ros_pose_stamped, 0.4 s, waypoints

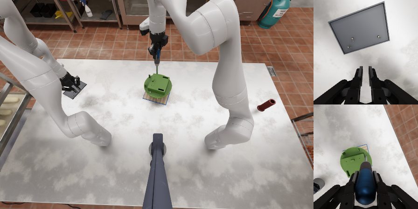R 481 17 282, -1 1 -100, 86 -52 -1, 34. L 360 551 81, -4 -8 -100, 72 -69 2, 14. Camera -98 2 805, 44 1 -90, 3 -100 0
right_pose: {position: {x: 0.4809, y: 0.0173, z: 0.2817}, orientation: {x: -0.871, y: -0.492, z: 0.003, w: 0.005}}
right_gripper: {position: 0.0337}
left_pose: {position: {x: 0.3600, y: 0.5508, z: 0.0813}, orientation: {x: 0.919, y: 0.392, z: -0.033, w: 0.028}}
left_gripper: {position: 0.0140}

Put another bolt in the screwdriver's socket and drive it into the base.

right_pose: {position: {x: 0.4809, y: 0.0173, z: 0.2826}, orientation: {x: -0.871, y: -0.492, z: 0.003, w: 0.005}}
right_gripper: {position: 0.0000}
left_pose: {position: {x: 0.3562, y: 0.6022, z: 0.0790}, orientation: {x: 0.794, y: 0.603, z: 0.053, w: -0.049}}
